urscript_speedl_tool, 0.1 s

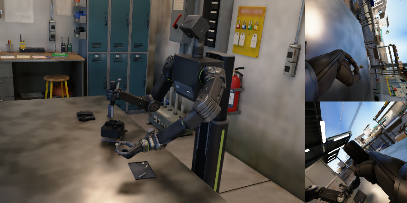R -161 430 1566, 65 -7 -76, -76 -15 -63, 0, tips 31 53 87, 16 29 61, 5 27 61, -7 23 58, -18 23 58. L -128 574 1215, -97 -19 13, 21 -51 83, 0, tips 15 -34 90, 16 -45 91, 5 -38 52, -8 -36 47, -19 -35 42. Base. Camera 699, 2 28 96, 100 -6 0

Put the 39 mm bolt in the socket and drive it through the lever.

speedl(in_tool([0.047, 0.041, 0.096, 0.10, -0.02, 0.05]), a=5) # right
rq_move(255) # right
set_thumb([0.000, 0.000, 0.000]) # right
set_index([0.000, 0.000, 0.000]) # right
set_middle([0.000, 0.000, 0.000]) # right
set_ring([0.000, 0.000, 0.000]) # right
set_little([0.000, 0.000, 0.000]) # right
speedl(in_tool([-0.058, 0.089, 0.039, -0.68, -0.14, 0.15]), a=5) # left
rq_move(255) # left
set_thumb([0.000, 0.000, 0.000]) # left
set_index([0.000, 0.000, 0.000]) # left
set_middle([0.000, 0.000, 0.000]) # left
set_ring([0.000, 0.000, 0.000]) # left
set_little([0.000, 0.000, 0.000]) # left
set_base([0.000, 0.000, 0.00])
